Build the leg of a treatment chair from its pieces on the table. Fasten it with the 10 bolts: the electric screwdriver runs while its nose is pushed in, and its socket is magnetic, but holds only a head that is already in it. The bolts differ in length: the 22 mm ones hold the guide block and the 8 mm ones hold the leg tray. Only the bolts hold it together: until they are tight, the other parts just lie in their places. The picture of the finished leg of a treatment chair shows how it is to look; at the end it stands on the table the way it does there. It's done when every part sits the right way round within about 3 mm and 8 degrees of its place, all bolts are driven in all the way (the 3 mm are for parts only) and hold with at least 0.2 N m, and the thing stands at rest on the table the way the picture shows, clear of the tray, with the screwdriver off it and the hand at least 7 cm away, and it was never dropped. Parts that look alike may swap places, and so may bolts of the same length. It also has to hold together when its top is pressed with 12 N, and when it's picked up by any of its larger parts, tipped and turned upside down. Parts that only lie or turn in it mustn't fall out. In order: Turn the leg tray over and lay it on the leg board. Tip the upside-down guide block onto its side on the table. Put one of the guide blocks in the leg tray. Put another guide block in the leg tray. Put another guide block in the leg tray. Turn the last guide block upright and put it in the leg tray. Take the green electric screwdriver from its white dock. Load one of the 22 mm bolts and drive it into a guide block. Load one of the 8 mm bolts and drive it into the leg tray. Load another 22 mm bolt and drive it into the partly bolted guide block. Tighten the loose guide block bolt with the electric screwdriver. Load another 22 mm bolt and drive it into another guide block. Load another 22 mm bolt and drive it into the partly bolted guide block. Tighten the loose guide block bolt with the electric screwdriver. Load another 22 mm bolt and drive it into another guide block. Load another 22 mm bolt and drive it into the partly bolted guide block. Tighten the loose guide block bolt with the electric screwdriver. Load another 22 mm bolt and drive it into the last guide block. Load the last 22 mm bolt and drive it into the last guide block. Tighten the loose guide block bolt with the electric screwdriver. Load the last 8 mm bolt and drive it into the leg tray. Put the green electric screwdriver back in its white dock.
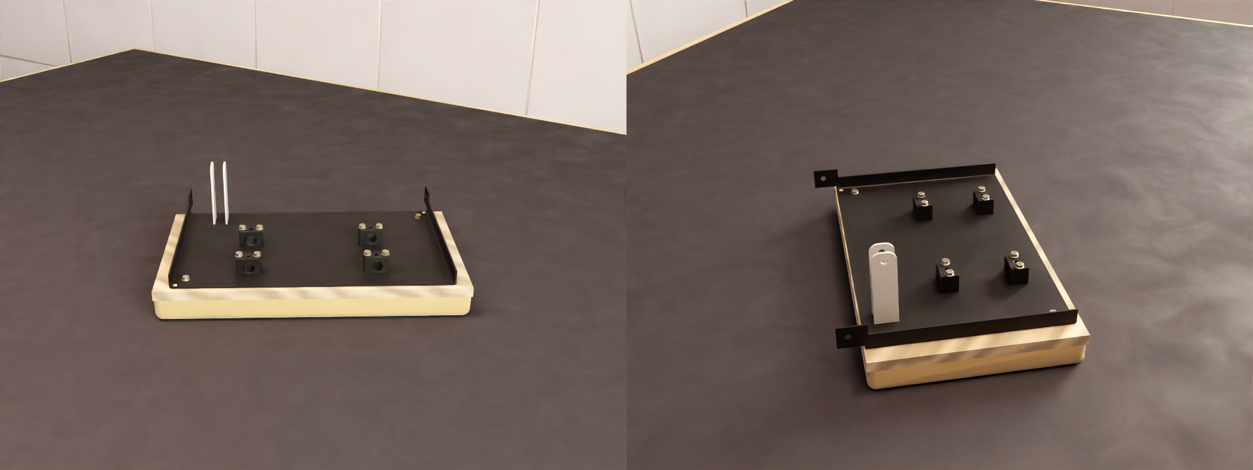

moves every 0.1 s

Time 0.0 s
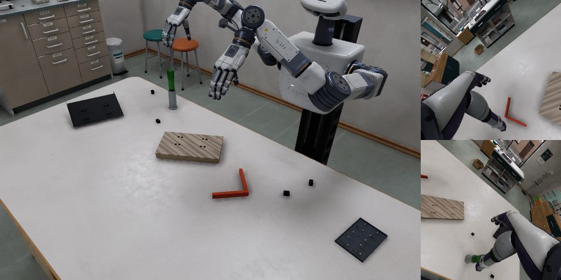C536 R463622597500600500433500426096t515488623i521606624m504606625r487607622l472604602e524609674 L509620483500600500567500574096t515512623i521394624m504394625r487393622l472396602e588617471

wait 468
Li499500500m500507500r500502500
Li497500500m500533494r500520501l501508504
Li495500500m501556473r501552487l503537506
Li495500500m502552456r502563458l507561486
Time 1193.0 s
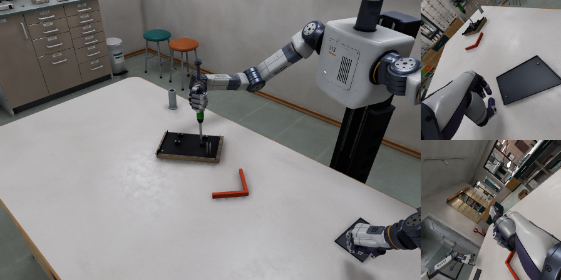C536 R497648511567494426426497433000t554600578i522535562m505529563r489530568l472541575e549672608 L606704390500600500574500432001t517465606i518442608m507456574r490459566l479460560e680619411

R501500500
R501500501
hold
hold
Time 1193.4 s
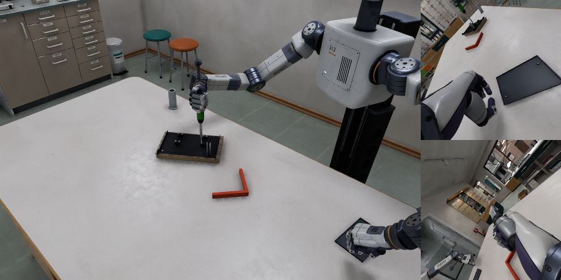C536 R498648511567494426426497433000t554600578i522535562m505529563r489530568l472541575e549673608 L606704390500600500574500432001t517465606i518442608m507456574r490459566l479460560e680619411

hold
hold
hold
Re509511482
hold
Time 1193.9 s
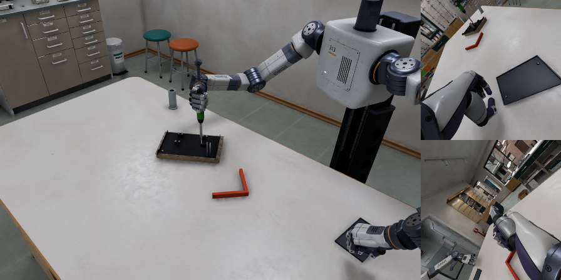C536 R497648511567494426426496433000t554600578i522535562m505529563r489530568l472541575e550674606 L606704390500600500574500432001t517465606i518442608m507456574r490459566l479460560e680619411

hold
R500500500
hold
hold
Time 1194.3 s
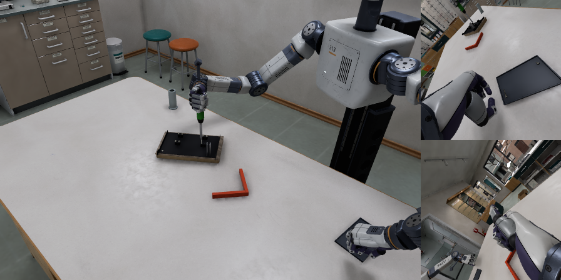C536 R497648511567494426426497433000t554600578i522534562m505529563r489530568l472541575e551676603 L606704390500600500574500432001t517465606i518442608m507456574r490459566l479460560e680619411

hold
hold
hold
hold
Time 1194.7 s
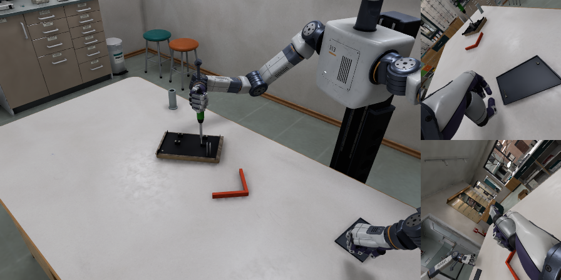C536 R497648511567494426426497433000t554600578i522534562m505529563r489530568l472541575e551675603 L606704390500600500574500432001t517465606i518442608m507456574r490459566l479460560e680619411

hold
R500500500
R500502500
R500504500
R500505500
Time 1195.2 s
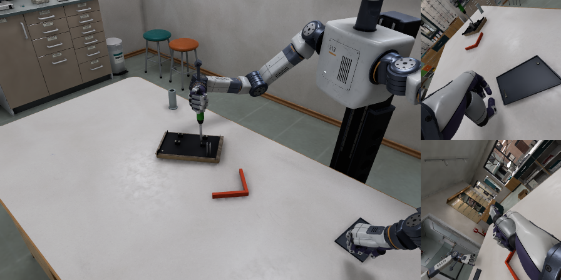C536 R497649511567494426426496433000t554600578i522534562m505529563r489530568l472541575e551676603 L606704390500600500574500432001t517465606i518442608m507456574r490459566l479460560e680619411

R500505500
R499505500
R499504500
hold
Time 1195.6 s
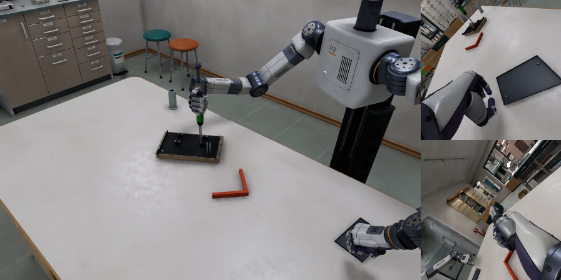C536 R497651511567494426426497433000t554600578i522534562m505529563r489530568l472541575e552676602 L606704390500600500574500432001t517465606i518442608m507456574r490459566l479460560e680619411

hold
R501499500
hold
hold
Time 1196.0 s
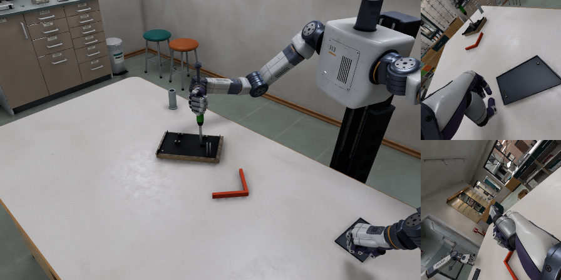C536 R497651511567494426426496433000t554600578i522534562m505529563r489530568l472541575e552676602 L606704390500600500574500432001t517465606i518442608m507456574r490459566l479460560e680619411

hold
hold
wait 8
R501499500500500501500
R502500500
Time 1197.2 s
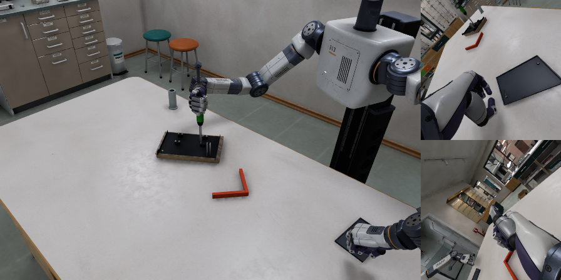C536 R497651511567494426426496433000t554600578i522534562m505529563r489530568l472541575e552676602 L606704390500600500574500432001t517465606i518442608m507456574r490459566l479460560e680619411

R503500500500500501500
R502501500
hold
R501500500
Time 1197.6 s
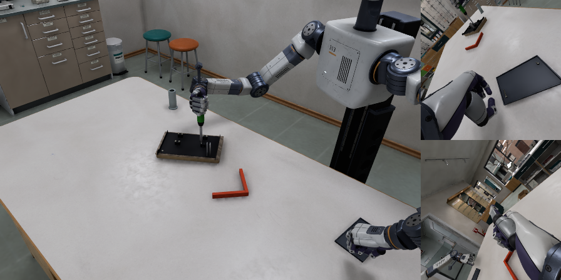C536 R498651511567494426426496433000t554600578i522534562m505529563r489530568l472541575e552677603 L606704390500600500574500432001t517465606i518442608m507456574r490459566l479460560e680619411

R501500501
R500500502
R499501502
R498501500
